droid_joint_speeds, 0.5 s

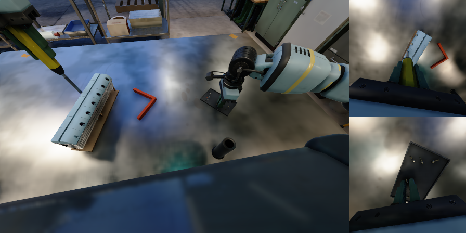R joints 111 54 -88 107 -98 86 -22, 500 -275 775, 0 0 -100, 97 -26 0, 10. L joints 143 42 -93 76 102 -104 35, 589 302 1017, 0 -1 -100, 0 -100 1, 30. Torso joints 321. Base. Camera 208 -11 1205, 51 -9 -85, -17 -99 0

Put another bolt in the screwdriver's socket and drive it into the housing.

[0.00, 0.00, 0.00, 0.01, -0.01, 0.00, 0.01, 1.00, 0.00, 0.00, 0.00, 0.00, 0.00, 0.00, 0.00, 1.00, 0.000, 0.000, 0.000, 0.000]
